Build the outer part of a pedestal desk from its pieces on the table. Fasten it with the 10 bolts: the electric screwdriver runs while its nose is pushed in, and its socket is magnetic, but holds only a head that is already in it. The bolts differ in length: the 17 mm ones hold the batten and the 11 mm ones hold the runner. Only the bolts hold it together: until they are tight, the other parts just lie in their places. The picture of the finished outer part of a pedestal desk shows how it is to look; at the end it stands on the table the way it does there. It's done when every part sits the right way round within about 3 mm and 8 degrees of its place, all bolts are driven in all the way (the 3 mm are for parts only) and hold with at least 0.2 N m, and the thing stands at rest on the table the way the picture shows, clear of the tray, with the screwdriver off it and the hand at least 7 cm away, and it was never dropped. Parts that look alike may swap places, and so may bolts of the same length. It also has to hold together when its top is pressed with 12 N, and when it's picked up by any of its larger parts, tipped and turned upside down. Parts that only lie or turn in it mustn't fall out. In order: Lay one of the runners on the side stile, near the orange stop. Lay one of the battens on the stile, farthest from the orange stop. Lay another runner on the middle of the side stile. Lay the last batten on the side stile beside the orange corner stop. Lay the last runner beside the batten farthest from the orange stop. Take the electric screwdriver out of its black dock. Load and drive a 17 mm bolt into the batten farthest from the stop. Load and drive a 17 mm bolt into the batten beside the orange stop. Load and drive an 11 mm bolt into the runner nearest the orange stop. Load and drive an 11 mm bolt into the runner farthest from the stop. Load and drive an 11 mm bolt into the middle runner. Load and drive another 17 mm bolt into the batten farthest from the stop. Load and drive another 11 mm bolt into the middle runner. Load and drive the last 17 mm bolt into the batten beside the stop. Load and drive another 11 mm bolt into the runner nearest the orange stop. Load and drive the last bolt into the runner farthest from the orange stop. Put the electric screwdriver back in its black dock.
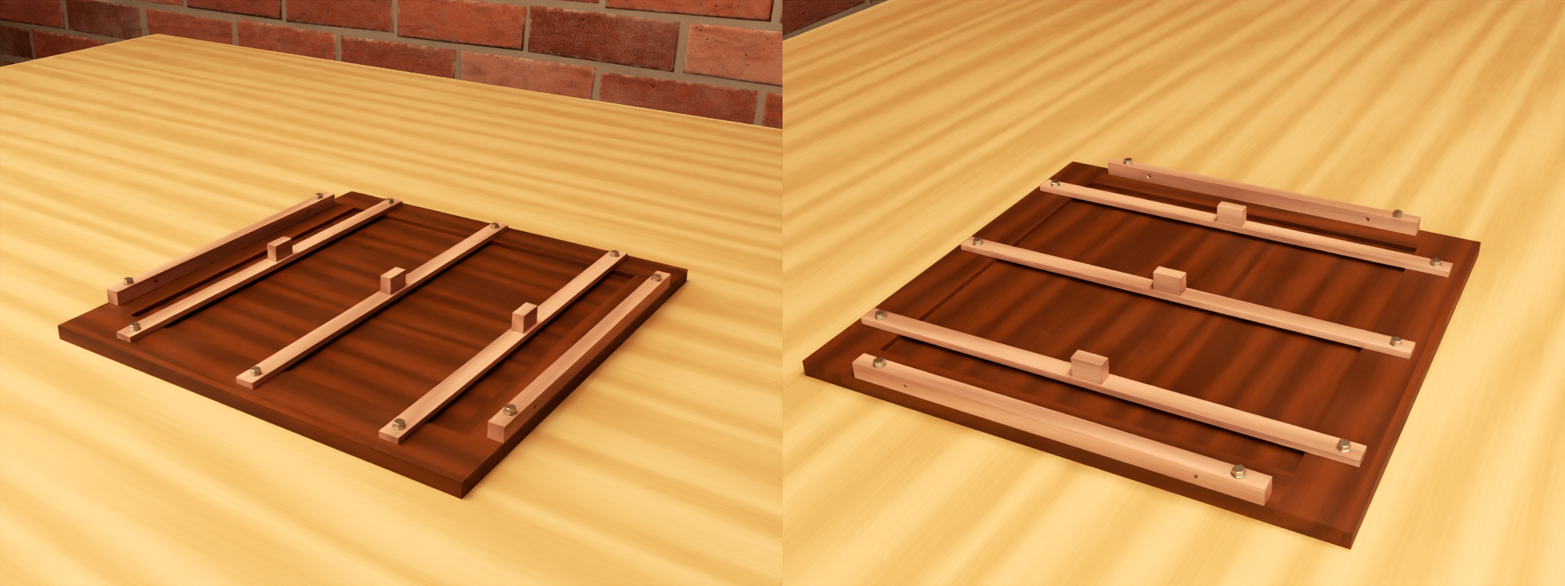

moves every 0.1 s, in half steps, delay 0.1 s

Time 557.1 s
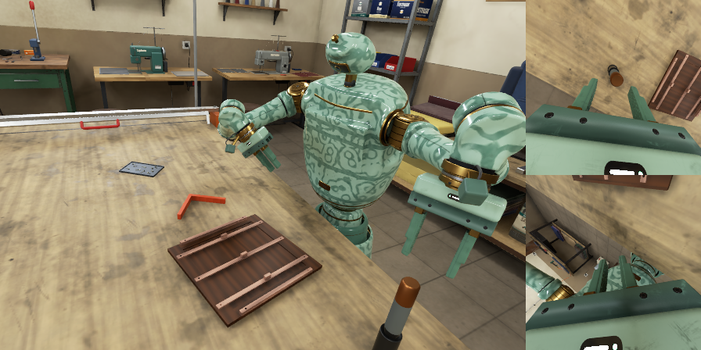C527 R521604474568570481444568548021e481600549 L572577342485598486427498568055e619560399

R490502513511510500500 L487502499
R479504526521522498500 L487510499500502500500
R467504540530532498500 L491520499
R459506552539540499500 L496520500
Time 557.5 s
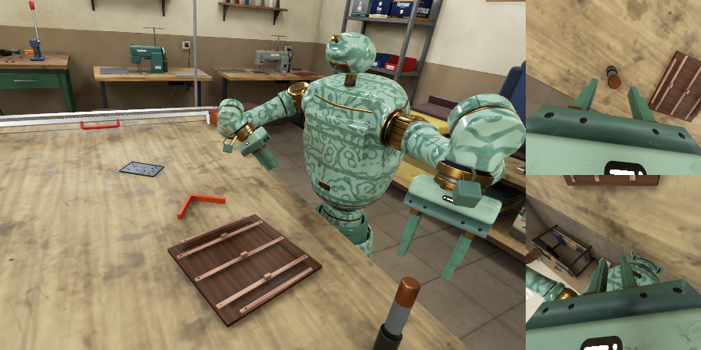C527 R519605477567571481449563558021e479598553 L570579341485598487427498568055e617561399

R451510560545546498500 L498514501
R450512562545550498500 L499506503
R455510563545552498500 L501502502
R452510562543552499500
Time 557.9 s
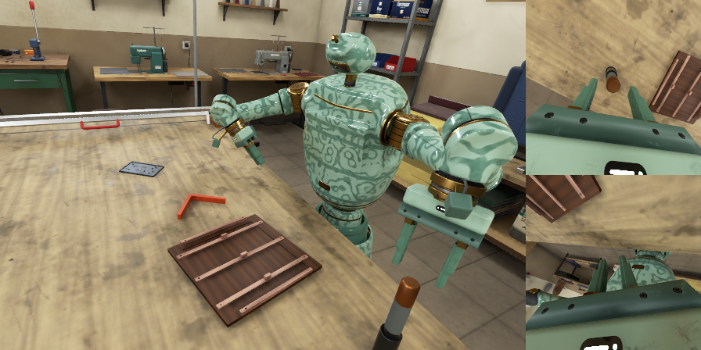C527 R508607489562576482476540588021e473591568 L569582341485598487427498569055e617563399

R450510561543552499500
R448510561540552498500
R449512563539554501500
R449512563539554501500
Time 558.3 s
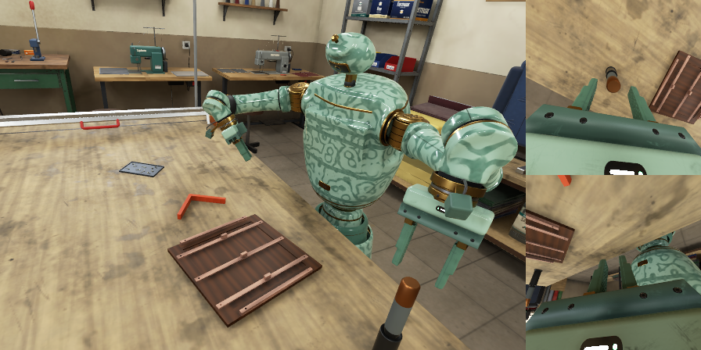C527 R497610503556581484515510598021e472583582 L569582341485598487427498569055e617563399

R445510560539554499500
R445508560537556500500
R449508563536558502500
R449508563536558502500
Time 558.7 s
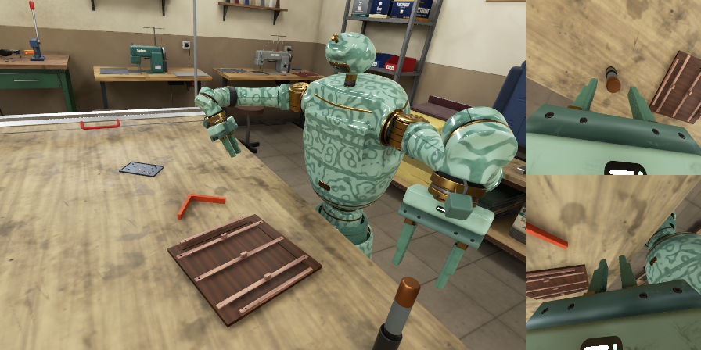C527 R485613516549586485554483582021e473577595 L569582341485598487427498569055e617563399

R450508562533558501500
R450508562533558501500
R449508563531560502500
R449508563529560503500
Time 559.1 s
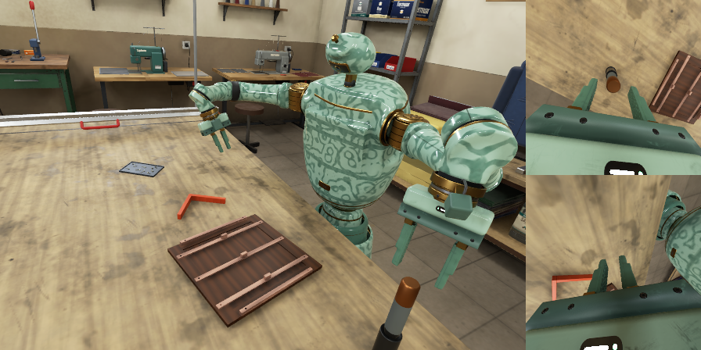C527 R473615530542590487584466543021e476572605 L569582341485598487427498569055e617563399

R449510563530560505500
R449510563529562503500
R448508561528562504500
R449508563526562504500
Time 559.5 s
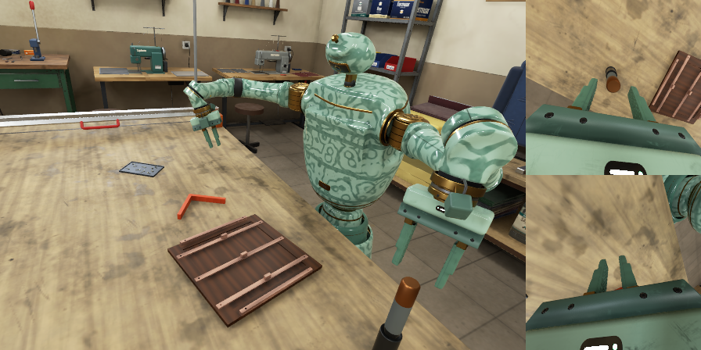C527 R462617544535593490593464493021e480570612 L569582341485598487427498569055e617563399

R451510564524562505500
R451512564522564506500
R451512560522564506500
R453510557520564507500
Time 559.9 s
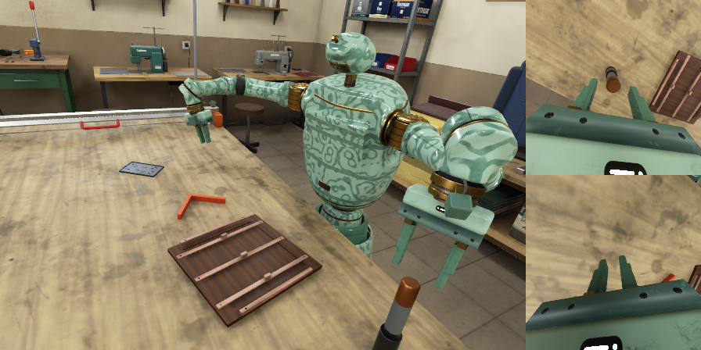C527 R451619559528596492578473444021e483569618 L569582341485598487427498569055e617563399

R451508560518564507500
R450508562518564506500
R449506565516564506500
R447506564517566508500
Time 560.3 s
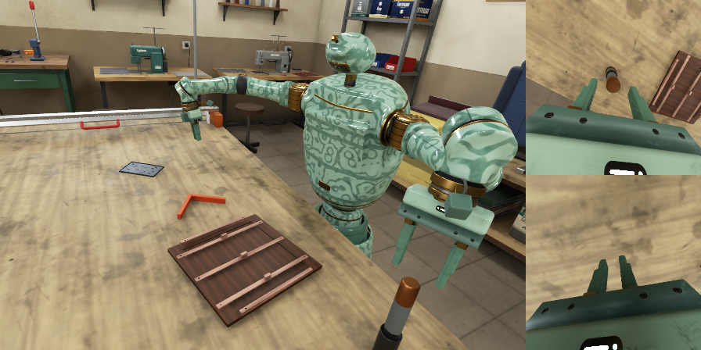C527 R440621572520598494542486410021e485568620 L569582341485598487427498569055e617563399

R444506563515566509500
R444508563512566508500
R446508562510566509500
R448508561511566511500
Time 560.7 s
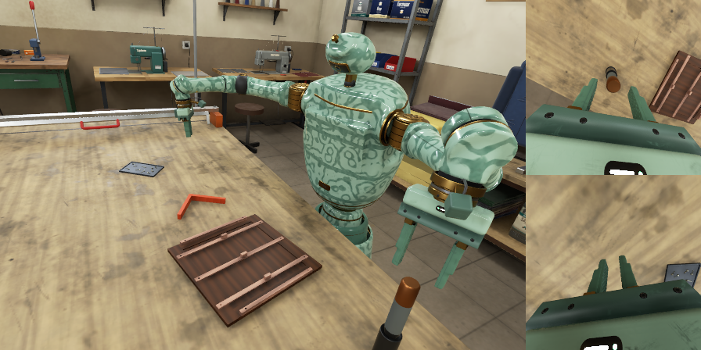C527 R428623586513599496493497400021e485568621 L569582341485598487427498569055e617563399

R449508559509564511500
R454508556507558510500
R463508551506552508500
R470506541503544507500
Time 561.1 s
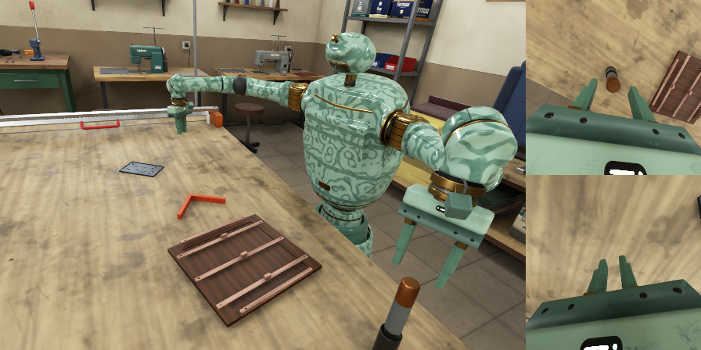C527 R417625599505600498447501415021e484569619 L569582341485598487427498569055e617563399

R477504532503534507500
R483502520502524506500
R488502514502514504500
R494500507501506502500
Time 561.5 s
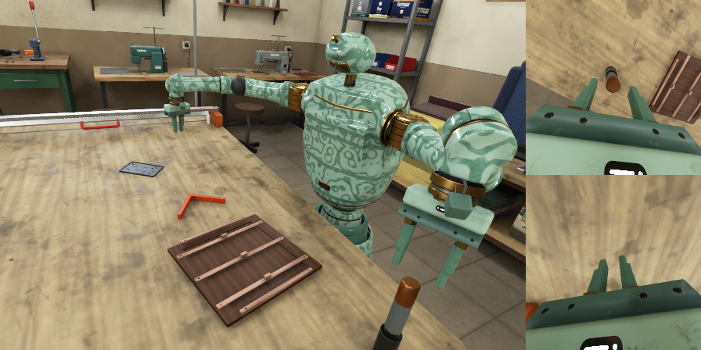C527 R412626606501600500426500433021e483569617 L569582341485598487427498569055e617563399

hold
hold
R502500499500500500500
hold
hold
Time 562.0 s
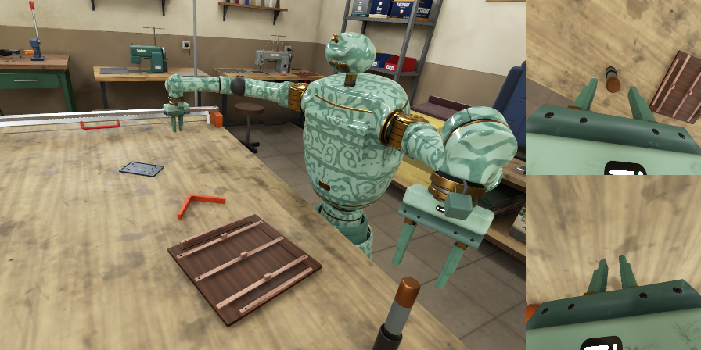C527 R411627607500600500424500435021e482570617 L569582341485598487427498569055e617563399

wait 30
L500506500
L498518501
L499538503
L501552502
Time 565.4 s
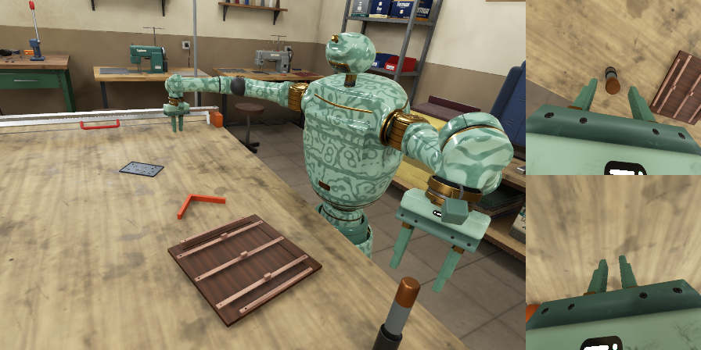C527 R411627607500600500424500435021e482570617 L568585342485598487427498569055e618564399

L501558502
L498558501
L500552500
L500544500
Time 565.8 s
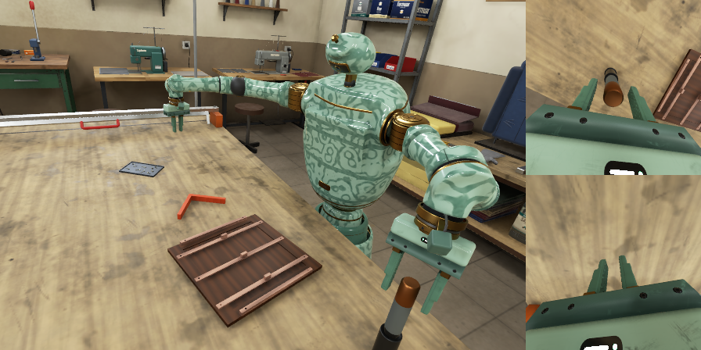C527 R411627607500600500424500435021e482570617 L568598342485598486427499569055e622571399

L501536502
L501528502
L501518502
L503510501
